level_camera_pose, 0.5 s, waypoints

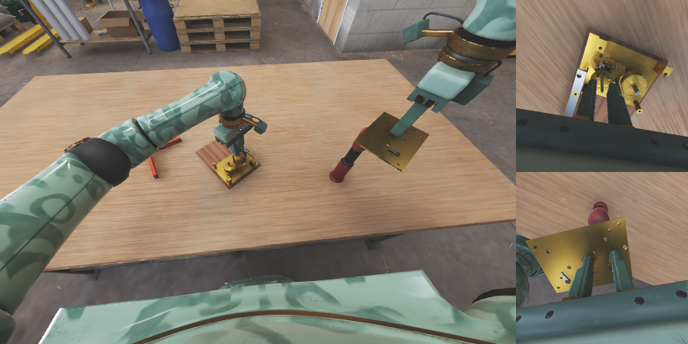R 296 244 269, 0 100 0, 73 0 68, 25. L -66 440 368, 1 100 0, -64 1 -77, 17. Base. Camera 507, 0 84 54, 100 0 0
R574561317500600500573500568025 L484610342501600500436501423017 B500500500

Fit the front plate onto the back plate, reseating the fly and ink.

R574561317500600500573500568000 L484608342501600500436501423013
